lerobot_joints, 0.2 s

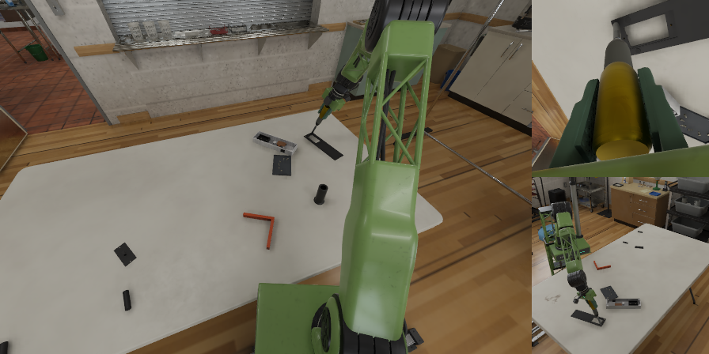R joints 9 46 84 27 44 30, 1006 -72 161, 20 29 -94, -81 -48 -32, 34. Torso joints 587. Base. Head 2 48. Camera 19 197 747, 67 2 -74, 3 -100 0
{"j1.pos": 8.9, "j2.pos": 46.2, "j3.pos": 84.5, "j4.pos": 26.5, "j5.pos": 43.9, "j6.pos": 30.3, "grip.pos": 33, "t1.pos": 586.9, "forward.pos": 0.0, "left.pos": 0.0, "turn_left.pos": 0.0, "pan.pos": 1.9, "tilt.pos": 47.9}

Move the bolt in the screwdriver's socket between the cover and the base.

{"j1.pos": 8.9, "j2.pos": 46.0, "j3.pos": 84.7, "j4.pos": 26.8, "j5.pos": 43.6, "j6.pos": 29.9, "grip.pos": 0, "t1.pos": 587.0, "forward.pos": 0.0, "left.pos": 0.0, "turn_left.pos": 0.0, "pan.pos": 2.0, "tilt.pos": 47.9}
